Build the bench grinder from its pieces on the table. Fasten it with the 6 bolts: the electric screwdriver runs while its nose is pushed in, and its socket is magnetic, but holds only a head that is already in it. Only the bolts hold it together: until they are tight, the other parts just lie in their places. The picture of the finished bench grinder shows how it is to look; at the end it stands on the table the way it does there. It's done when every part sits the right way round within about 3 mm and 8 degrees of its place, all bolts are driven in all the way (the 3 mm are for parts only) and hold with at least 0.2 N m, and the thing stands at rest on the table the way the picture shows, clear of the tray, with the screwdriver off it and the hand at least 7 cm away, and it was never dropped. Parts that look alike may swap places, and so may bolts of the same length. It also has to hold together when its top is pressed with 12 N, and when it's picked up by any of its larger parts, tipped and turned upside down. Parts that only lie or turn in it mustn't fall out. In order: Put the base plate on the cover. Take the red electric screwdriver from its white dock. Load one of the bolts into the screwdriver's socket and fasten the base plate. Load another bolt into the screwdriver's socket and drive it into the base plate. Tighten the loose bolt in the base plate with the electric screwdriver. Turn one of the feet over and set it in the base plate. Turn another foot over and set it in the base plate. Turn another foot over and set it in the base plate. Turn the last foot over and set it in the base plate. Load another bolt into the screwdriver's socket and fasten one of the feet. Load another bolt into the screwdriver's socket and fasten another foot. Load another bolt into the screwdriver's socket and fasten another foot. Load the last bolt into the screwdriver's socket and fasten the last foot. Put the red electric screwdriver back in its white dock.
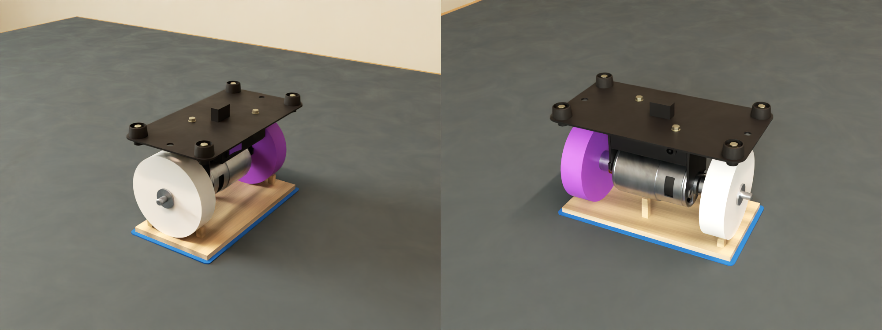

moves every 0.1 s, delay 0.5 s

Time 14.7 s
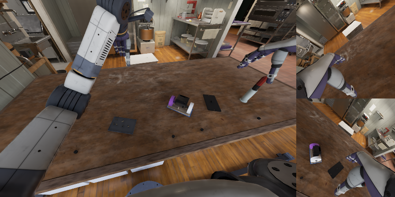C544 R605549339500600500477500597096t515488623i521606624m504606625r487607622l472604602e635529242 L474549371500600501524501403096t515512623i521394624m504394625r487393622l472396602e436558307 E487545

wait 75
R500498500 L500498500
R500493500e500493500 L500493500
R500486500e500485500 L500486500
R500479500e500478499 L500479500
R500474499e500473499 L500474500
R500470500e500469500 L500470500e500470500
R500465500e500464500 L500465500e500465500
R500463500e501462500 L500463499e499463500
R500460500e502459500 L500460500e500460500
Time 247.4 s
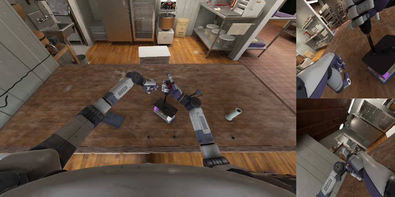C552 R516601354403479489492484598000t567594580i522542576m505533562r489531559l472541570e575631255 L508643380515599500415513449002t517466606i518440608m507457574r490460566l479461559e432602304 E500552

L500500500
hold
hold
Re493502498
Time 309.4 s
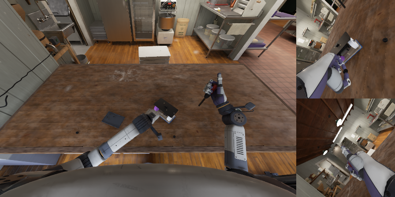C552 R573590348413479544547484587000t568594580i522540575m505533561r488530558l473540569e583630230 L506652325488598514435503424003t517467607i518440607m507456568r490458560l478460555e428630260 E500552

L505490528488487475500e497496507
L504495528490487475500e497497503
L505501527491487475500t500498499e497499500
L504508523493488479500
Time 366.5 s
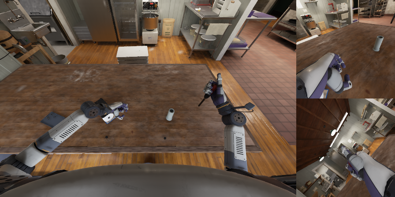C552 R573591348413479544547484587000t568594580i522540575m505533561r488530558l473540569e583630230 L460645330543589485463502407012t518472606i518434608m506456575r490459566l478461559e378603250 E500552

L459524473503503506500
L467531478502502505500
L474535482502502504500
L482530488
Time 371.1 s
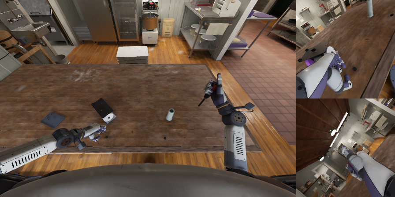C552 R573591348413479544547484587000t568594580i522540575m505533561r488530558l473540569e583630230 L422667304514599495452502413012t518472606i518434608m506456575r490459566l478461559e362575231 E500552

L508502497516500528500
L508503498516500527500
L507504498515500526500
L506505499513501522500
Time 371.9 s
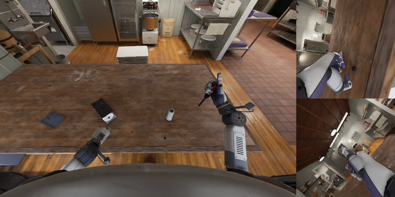C552 R573590348413479544547484587000t568594580i522540575m505533561r488530558l473540569e583630230 L425667304449579532451504413012t518472606i518434608m506456575r490459566l478461559e399611197 E500552

hold
hold
hold
hold
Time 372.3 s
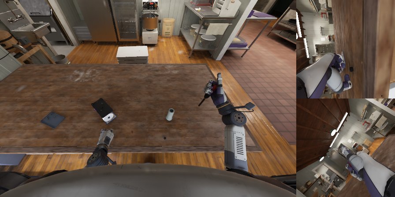C552 R573590348413479544547484587000t568594580i522540575m505533561r488530558l473540569e583630230 L426669304435564540450503413012t518472606i518434608m506456575r490459566l478461559e410615193 E500552

hold
L500502500
L500504500
L500505500
L500504500
L500503499
L500503499
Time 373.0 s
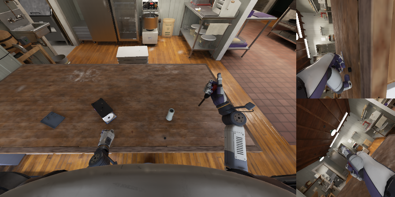C552 R573590348413479544547484587000t568594580i522540575m505533561r488530558l473540569e583630230 L426670304434564540450503413012t518472606i518434608m506456575r490459566l478461559e410615193 E500552

L500503500
hold
L500502500
L500503499
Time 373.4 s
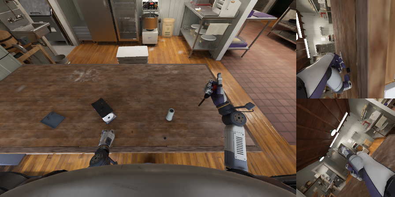C552 R573590348413479544547484587000t568594580i522540575m505533561r488530558l473540569e583630230 L426672304434564540450503413012t518472606i518434608m506456575r490459566l478461559e411615193 E500552

L500503499
L500502500
L500502500t500501501
L500500500
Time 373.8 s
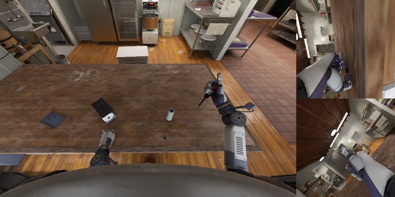C552 R573590348413479544547484587000t568594580i522540575m505533561r488530558l473540569e583630230 L426672304434564540450503413012t518472606i518434608m506456575r490459566l478461559e411616193 E500552

hold
hold
hold
hold
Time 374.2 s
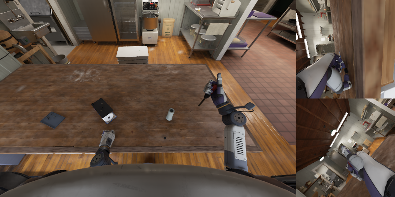C552 R573590348413479544547484587000t568594580i522540575m505533561r488530558l473540569e583630230 L426673304434564540450503413012t516472606i518434608m506456575r490459566l478461559e412616193 E500552

Lt501501501
hold
L500503500
L500505500t501500500i500501500
L500506500t501497499i500503499m500500498r500500499l501500499
Lt502495499i501505498m500500497r500500497l501500497
L499504501500500500500t502495499m500500497
Li501505499m500500497r500500497
L499504499t502497500m500500497r500500497l501500498
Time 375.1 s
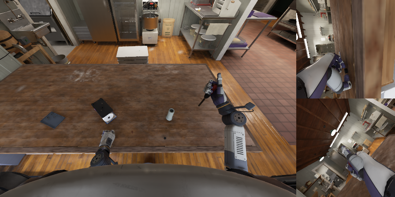C552 R573590348413479544547484587000t568594580i522540575m505533561r488530558l473540569e583630230 L426673304434564540450503413012t516473606i518434608m506456575r490459566l478461559e412616193 E500552

Lm500500497l501499498
Lt501498500i500504500m500500497r500500497l500499498
Lt502498500m500500497r500499497l500500498
Lt502498500i501504499m500500497l500500498
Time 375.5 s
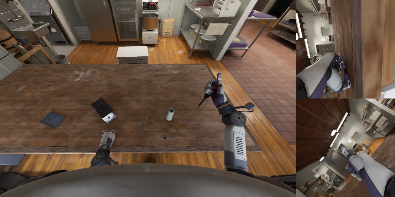C552 R573590348413479544547484587000t568594580i522540575m505533561r488530558l473540569e583630230 L426674304434564541450504414007t516469605i518436606m506456572r490460563l479461557e412616193 E500552

Lt502497500i501505499m500500497r500499497l500499498
Lm500500497l500499498
Lm500499498r500499498
Lm500499498l500499499
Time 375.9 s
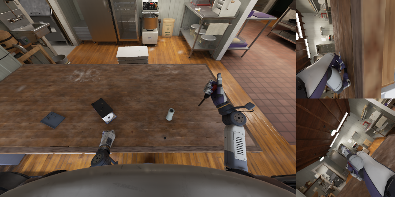C552 R573590348413479544547484587000t568594580i522540575m505533561r488530558l473540569e582630230 L426674304434563541450504414005t516467604i518437606m506456568r490459560l479460555e412616194 E500552

Lr500499499
L499504499t501498500
L499502499t501499500i500503500m500500501r500499500
L499500499499500499500m500500502r500500501l500500501
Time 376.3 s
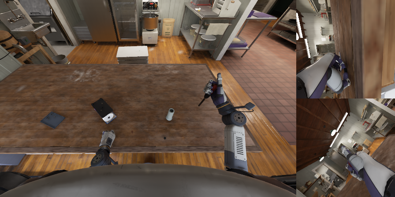C552 R573590348413479544547484587000t568594580i522540575m505533561r488530558l473540569e583630230 L426673304435563541450504414003t517466604i518438606m506456564r490459557l479459552e412616194 E500552

L499498500498500497500t501500501i500502500m500500503r500500502l500501502
L499496501495500492500m500501503r500501503
L499495502492501486500m500501503l501501502
L499495502489501480500r500501502l501501502
L498496501487500477500m500500502r500501502
L499497501486500475500m500500502l500500502
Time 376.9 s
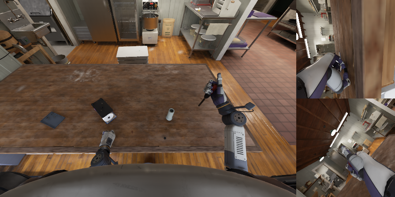C552 R573590348413479544547484587000t568594580i522540575m505533561r488530558l473540569e583630230 L426673304435564541450504414004t517466605i518439607m506455564r490457557l478458552e411616193 E500552

L499499501485500474500
L499500501485500474500r500500501
L499500500485500474500m500500501
L500501500485500474500i500501500
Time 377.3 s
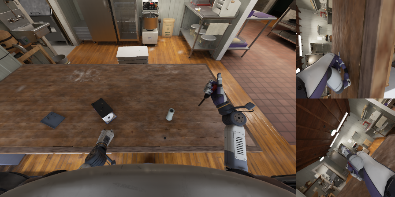C552 R573590348413479544547484587000t568594580i522540575m505533561r488530558l473540569e583630230 L427672304450580533450504413004t517467606i518439607m506456567r490459560l479460554e397611200 E500552

L500501500485500473500
L500501500486500476500
L499500500489500481500e475462542
L499500500491500485500
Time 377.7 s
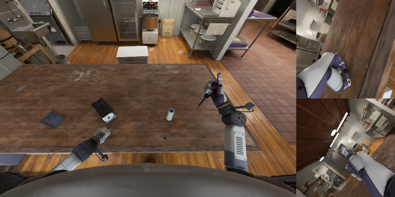C552 R573590348413479544547484587000t568594580i522540575m505533561r488530558l473540569e583630230 L427673304476595518451504413004t517467606i518439607m506457569r490459561l479460556e383603209 E500552

L499500499492500486500
L498501499493499487500r500500501
L498501500493499488500
L499501500493499489500
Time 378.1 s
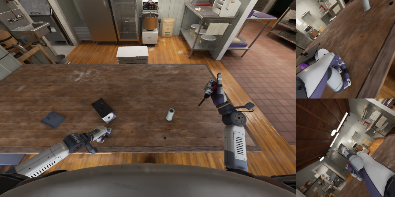C552 R573590348413479544547484587000t568594580i522540575m505533561r488530558l473540569e583630230 L429673303508600499452503412004t517467606i518439608m506457569r490459561l479460556e368589224 E500552

L501500500493500488500e505515492
L501500500494500488500m500500501
L501501500494500489500
L501500500496500492500
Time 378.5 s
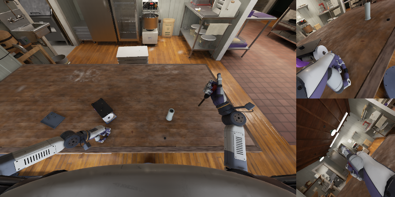C552 R573591348413479544547484587000t568594580i522540575m505533561r488530558l473540569e582630230 L428674303528595487453502412004t517467606i518439608m506457569r490459562l479460556e363578238 E500552

hold
hold
hold
hold
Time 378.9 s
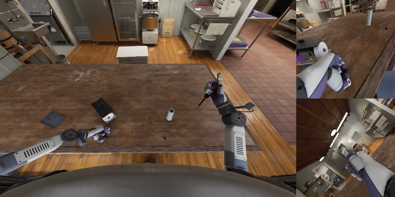C552 R573590348413479544547484587000t568594580i522540575m505533561r488530558l473540569e583630230 L429673303542588479453501412004t517467606i518439608m506457570r490459562l479460556e365583235 E500552

hold
L499501500
L499502500
hold
L500502500
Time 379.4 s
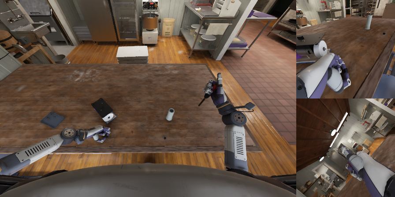C552 R573590348413479544547484587000t568594580i522540575m505533561r488530558l473540569e583630230 L429673302546586477453501412004t517467606i518439608m506457570r490459562l479460556e366585234 E500552

L500503500
L500503500
L500503500
L500500500
Lt499499500
hold
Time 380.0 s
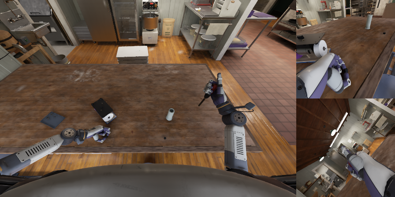C552 R573590348413479544547484587000t568594580i522540575m505533561r488530558l473540569e583630230 L429674302546586477453501412004t517467606i518439608m506457570r490459562l479460556e366585234 E500552

hold
hold
hold
hold
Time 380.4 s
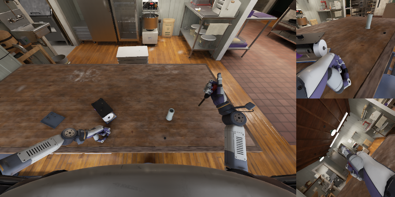C552 R573590348413479544547484587000t568594580i522540575m505533561r488530558l473540569e583630230 L429674303546586477453501412004t518467606i518439608m506457570r490459562l479460556e366586234 E500552

Lt500499500i500501500
Lt500502500i500498500
Lt500504501i500496500
hold
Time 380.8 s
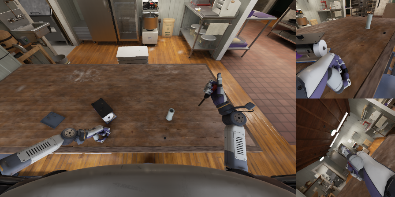C552 R573590348413479544547484587000t568594580i522540575m505533561r488530558l473540569e583630230 L429674302546586477453501412004t517467606i518439608m506457570r490459562l479460556e366586234 E500552

hold
Lt500502500
Lt500502500
hold
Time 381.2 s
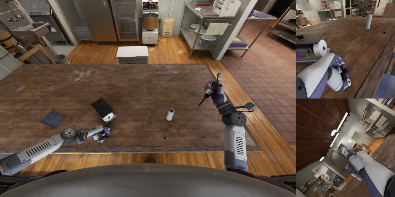C552 R573590348413479544547484587000t568594580i522540575m505533561r488530558l473540569e583630230 L429674302546586477453501412006t517468606i518437608m506457570r490459562l479460556e366586234 E500552

Lt499502500
hold
hold
hold
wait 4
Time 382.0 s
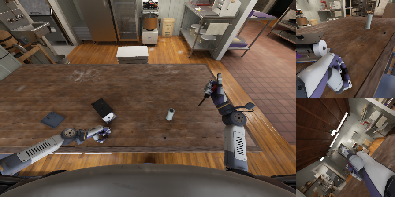C552 R573590348413479544547484587000t568594580i522540575m505533561r488530558l473540569e583630230 L429674302546586477453501412010t517471606i518435608m506457570r490459562l479460556e366586234 E500552

hold
hold
hold
Lt500500501
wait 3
L501500500501500502500
L502500500503500505500
L503501500505500509500
L503501500505500510500t499500500
L503501500505500510500
L502500500505500510500
L502500500506500510500
L503500500507501510500
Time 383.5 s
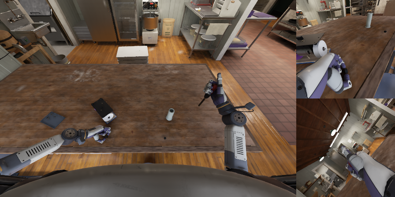C552 R573590348413479544547484587000t568594580i522540575m505533561r488530558l473540569e583630230 L429674303541589480453501412010t517471606i518435608m506457570r490459562l479460556e365584236 E500552

L503499499508501511500
L502499499508500513500
L499499500508499514500m500500501r500500501l500500501
L500499500510500518500t501500500m500500502r500500502l500500502
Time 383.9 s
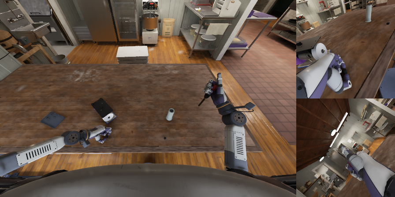C552 R573590348413479544547484587000t568594580i522540575m505533561r488530558l473540569e583630230 L430674303528595486453501412010t517471606i518435608m506457570r490459562l479460556e363579239 E500552

L500500500513500523500m500500503
L501500500516500527500r500500502
L500499500516500528500m500500502r500501502l500501502
L501499499516500528500
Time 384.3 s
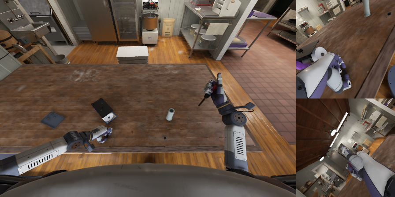C552 R573590348413479544547484587000t568594580i522540575m505533561r488530558l473540569e583630230 L430674303515599494452502412010t517471606i518435608m506457570r490459562l479460556e365582234 E500552

L501500500516500528500
L501500500516500527500
L501500500515500527500
L501500499513500523500
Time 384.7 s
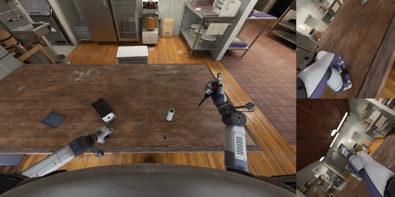C552 R573590348413479544547484587000t568594580i522540575m505533561r488530558l473540569e583630230 L429674304486598511452503413011t517471606i518435608m506457573r490459565l478460558e372594221 E500552

L501502499510500518500
L501502500507501511500
L500502501503501506500
hold
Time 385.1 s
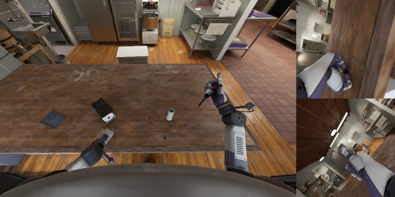C552 R573590348413479544547484587000t568594580i522540575m505533561r488530558l473540569e583630230 L428673305450580532451504413011t517471606i518435608m506457574r490460566l478461559e392610205 E500552

hold
Lt500501500
hold
L500500500
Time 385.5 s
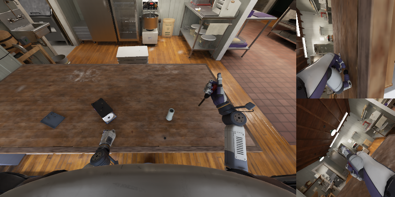C552 R573590348413479544547484587000t568594580i522540575m505533561r488530558l473540569e583630230 L428673305437567540450504414011t517471606i518435608m506457574r490460566l478461559e401614201 E500552

Lt500499500
Lt500497499i500503499m500500499r500499499l501500499
Lt500495499i500505498m500500497r500500497l501500497
hold
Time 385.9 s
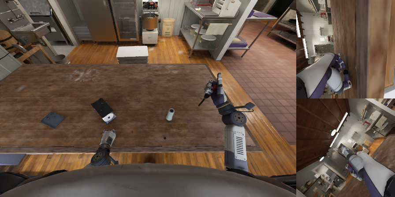C552 R573590348413479544547484587000t568594580i522540575m505533561r488530558l473540569e583630230 L428673305437566540449503414011t517472606i518435608m506457574r490460566l478461559e401614201 E500552

Lt501496499m500500497r500500497
Li500502499m500500497r500500497l500500498
Li500502500m500500497l500500498
Lt500498500i500503500m500500497r500500497l501499498
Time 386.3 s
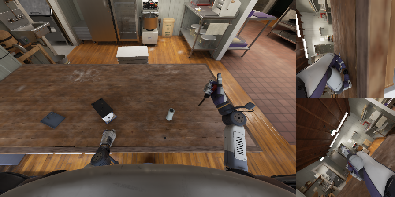C552 R573590348413479544547484587000t568594580i522540575m505533561r488530558l473540569e583630230 L428673305437566540449503414008t517469606i518437607m506457573r490460565l479461558e401614201 E500552

Lm500500497r500500497l501499498
Lt500497499i501504499m500500497l500499498
Lt500496499m500500497r499499497l500500498
Ll500500498
